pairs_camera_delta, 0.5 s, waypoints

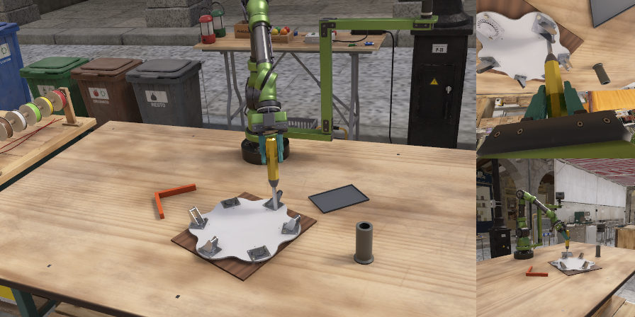R 91 1 1305, 6 98 -17, 99 -8 -8, 34. Camera 783, -10 -89 -45

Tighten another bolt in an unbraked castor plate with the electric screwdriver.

position x=+0 y=+3 z=+3 rotation rx=+0.0 ry=+0.0 rz=-0.1 grip=-34
